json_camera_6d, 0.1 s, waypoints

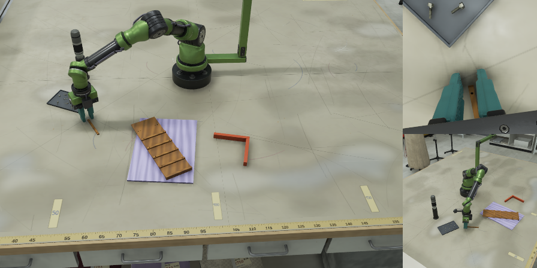R -439 -68 1616, -6 70 72, 82 -37 43, 22. Camera 1079, 2 -73 -68
{"arm": {"position": [-0.439, -0.068, 1.616], "rotation": [-0.562, -0.615, 0.552, 0.825, -0.371, 0.427], "gripper": 0.022}}

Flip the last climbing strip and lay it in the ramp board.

{"arm": {"position": [-0.439, -0.068, 1.615], "rotation": [-0.562, -0.615, 0.553, 0.825, -0.370, 0.427], "gripper": 0.013}}
